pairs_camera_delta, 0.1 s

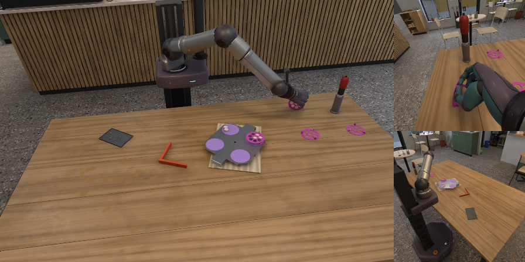R 541 -174 1460, 20 15 97, 97 12 -22, 0, tips 18 36 106, 19 55 107, 7 44 66, -10 42 59, -22 41 53. Base. Camera 877, -4 -78 -62

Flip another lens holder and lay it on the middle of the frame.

position x=-1 y=+8 z=-4 rotation rx=+11.6 ry=+1.4 rz=-2.5 thumb thumb_x=+0 thumb_y=+3 thumb_z=-2 index index_x=+0 index_y=-2 index_z=-1 middle middle_x=+0 middle_y=+0 middle_z=+0 ring ring_x=+0 ring_y=-1 ring_z=+1 little little_x=+0 little_y=+0 little_z=+1
